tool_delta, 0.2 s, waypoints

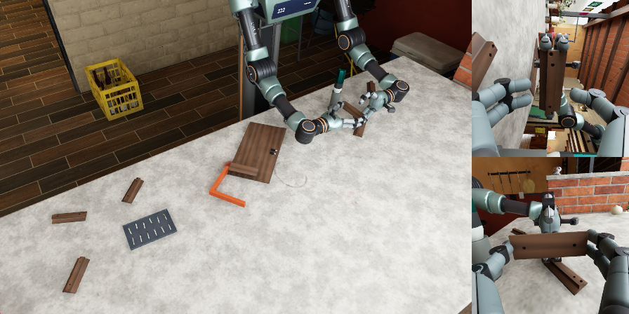R 456 871 1131, 86 0 52, 52 0 -86, 98, tips 0 -59 146, 12 56 147, -12 56 147. L 478 873 1144, -85 0 -53, 0 -100 0, 47, tips 0 33 130, 12 -31 131, -12 -32 131. Base. Camera 964, 0 70 71, 100 0 0

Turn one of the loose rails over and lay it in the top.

R500500491500499500486t500512501i500491501m500489501 L499499486500500500501t500500500i500499500m500499500 B500500500
